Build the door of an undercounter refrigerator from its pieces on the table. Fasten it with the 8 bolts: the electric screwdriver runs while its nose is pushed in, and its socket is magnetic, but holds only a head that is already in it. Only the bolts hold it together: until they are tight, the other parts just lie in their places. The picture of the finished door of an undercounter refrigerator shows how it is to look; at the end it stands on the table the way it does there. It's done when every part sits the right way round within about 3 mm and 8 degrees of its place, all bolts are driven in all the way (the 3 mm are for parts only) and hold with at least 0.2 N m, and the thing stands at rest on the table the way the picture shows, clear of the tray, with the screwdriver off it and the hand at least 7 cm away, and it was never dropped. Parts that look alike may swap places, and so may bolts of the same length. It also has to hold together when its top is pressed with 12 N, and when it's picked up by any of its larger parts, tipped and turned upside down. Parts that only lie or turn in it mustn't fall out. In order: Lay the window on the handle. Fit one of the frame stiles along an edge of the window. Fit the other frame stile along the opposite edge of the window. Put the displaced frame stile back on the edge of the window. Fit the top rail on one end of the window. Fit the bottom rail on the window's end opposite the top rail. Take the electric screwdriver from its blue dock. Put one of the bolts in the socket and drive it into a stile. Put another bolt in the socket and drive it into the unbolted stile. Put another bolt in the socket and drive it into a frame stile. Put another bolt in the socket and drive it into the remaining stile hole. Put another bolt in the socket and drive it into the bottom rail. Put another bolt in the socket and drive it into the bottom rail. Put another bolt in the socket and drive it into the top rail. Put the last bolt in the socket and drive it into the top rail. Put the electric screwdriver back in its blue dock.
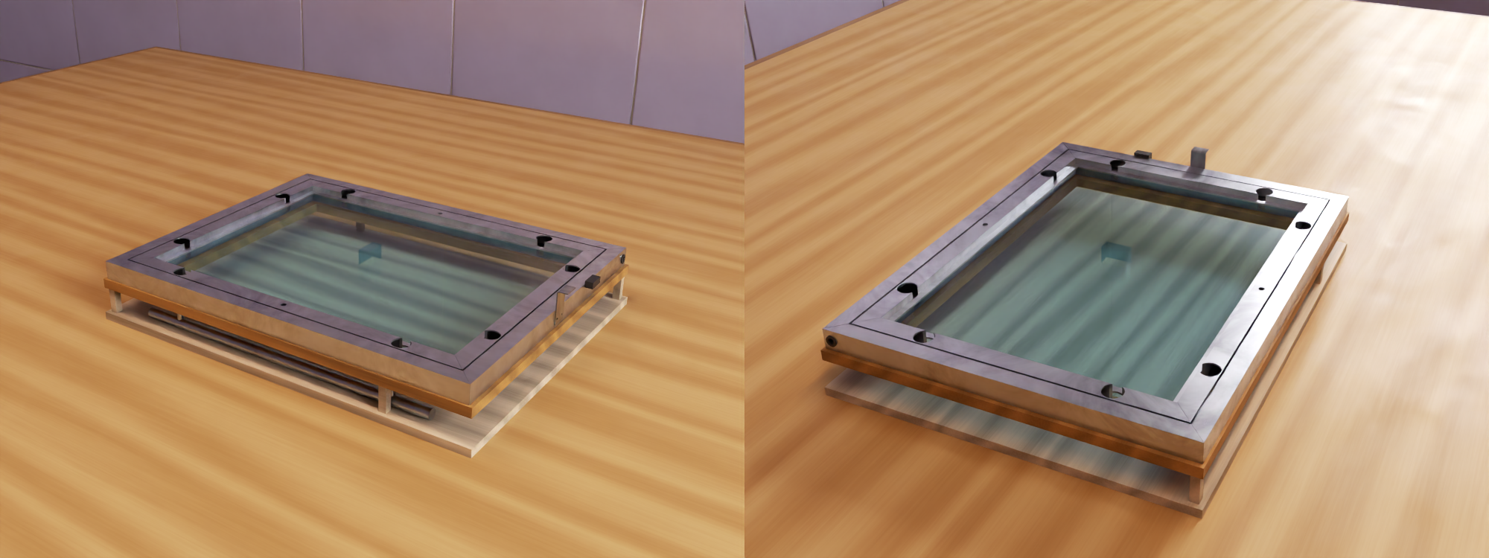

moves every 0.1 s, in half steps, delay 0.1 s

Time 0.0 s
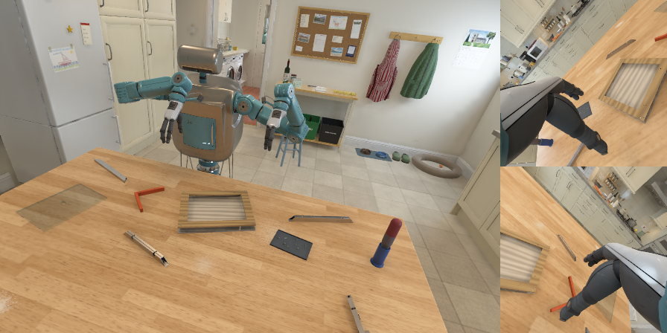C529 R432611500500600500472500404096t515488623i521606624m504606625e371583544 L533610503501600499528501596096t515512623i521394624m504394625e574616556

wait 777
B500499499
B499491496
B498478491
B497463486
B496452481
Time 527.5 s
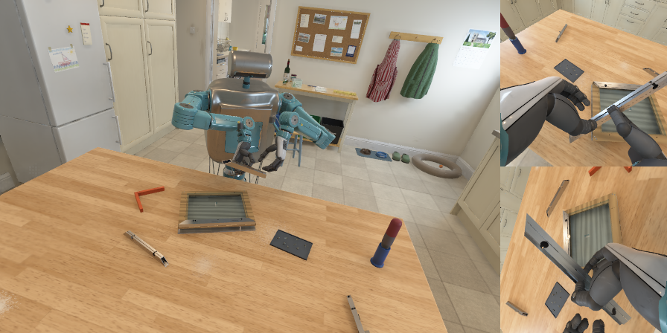C529 R512638487551532420438578492010t518529607i518563608m506545563e443590503 L527633495432573500454457578030t516476624i524431625m507430625e606618549

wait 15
Rt499509495
hold
hold
Ri502489495
hold
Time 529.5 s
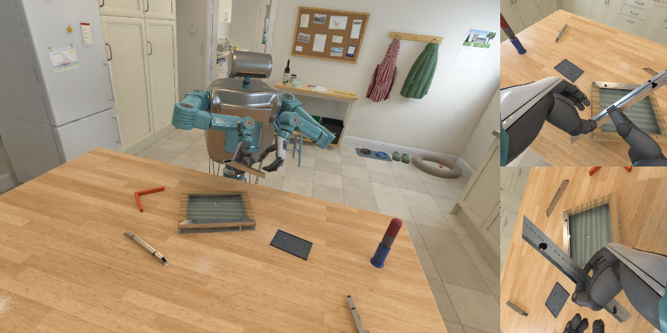C529 R512638487551532420438578492010t517529607i518563608m506545563e443590503 L527633495432573500454457578030t516476624i524431625m507430625e606618549

hold
hold
Rt501509495
hold
hold
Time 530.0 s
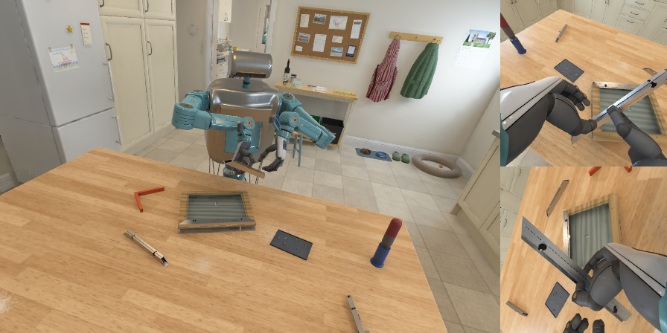C529 R512638487551532420438578492010t517529607i518563609m506545563e443590503 L527633495432573500454457578030t516476624i524431625m507430625e606618549

hold
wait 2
R498500500 L504500501500502498500
R496502501504502499500 L511500504499504496500
R491506504510506500500 L523498505495508493500
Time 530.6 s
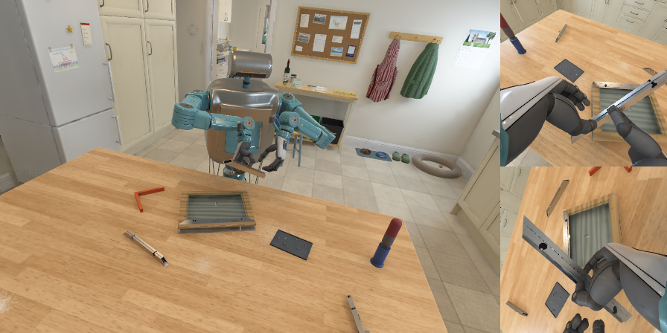C529 R512638487551533420438578492010t517529607i518563609m506545563e442590503 L528633495433574501455457578030t516476624i524431625m507430625e607618550

R484508507516510501500 L537498508494514489500
R480510508522514501500 L551498511492520482500
R475514511529518500500 L563496513490524480500
R473518513533520501500 L571494513488528477500
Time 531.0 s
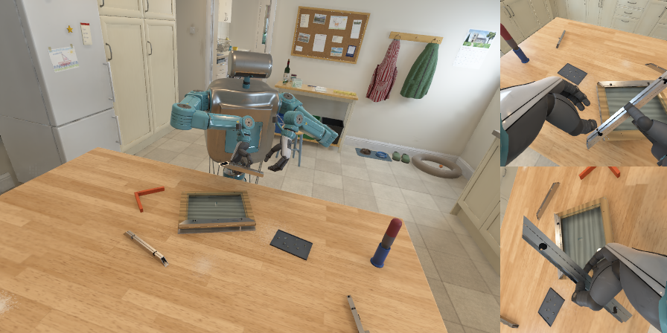C529 R508640488545543422438578508010t517529607i518563609m506545563e439591503 L537633497441580504460466585030t516476624i524431625m507430625e613615555

R471518512532520503500i502489494 L573494513489528475500
R471518512532520503500 L572496515489528475500
R471518512533520501500 L572498515488528477500e543478546
R473518511533522501500 L572500517488528477500
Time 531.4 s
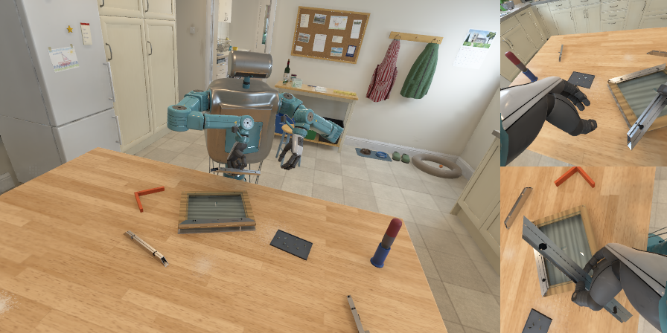C529 R500646492531564430441571539010t517529607i518563608m506545563e435594503 L555632501459591508476481595030t516476624i524431625m507430625e623611564

R473518511531520500500 L572498517489528475500
R471518510531520500500 L570494517489528475500
R469518510533520501500 L570494515489528475500
R471518510532520503500 L570496515488528477500
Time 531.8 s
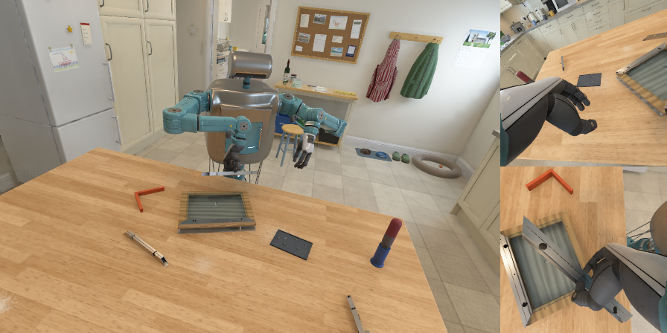C529 R495650494523577441448561560010t517529607i518563608m506545563e430597504 L570632504476597507491491599030t516476624i524431625m507430625e629608574

R471518510532520503500 L572498515488528477500
R472518508533520501500 L570498517490528478500
R470520508533520501500 L562498517490524480500
R470520508531520500500 L550498513492520482500
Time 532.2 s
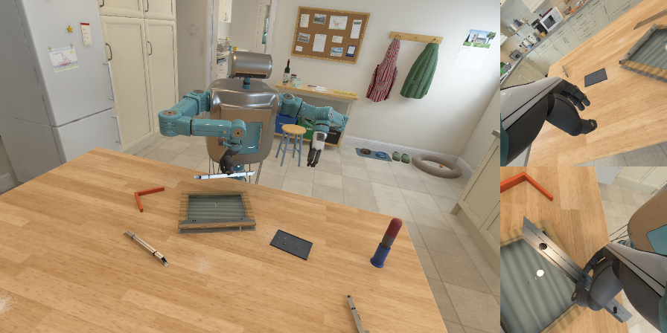C529 R488654497514590458458544579010t517529607i518563608m506545563e426601505 L586632507493600502511498599030t516476624i524431625m507430625e634605586

R470518508531520500500e478512508 L535498509495514487500
R470518508532520503500 L520500504497508493500
R468520508532520503500 L508500502
R472524506529518500500
